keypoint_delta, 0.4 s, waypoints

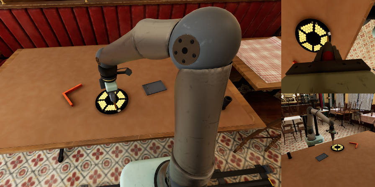R -147 502 402, -8 100 -3, 35 0 -94, 30. Base. Camera 652, 0 77 64, 100 0 0

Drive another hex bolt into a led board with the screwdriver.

R502506500508501473487501528 B500500500
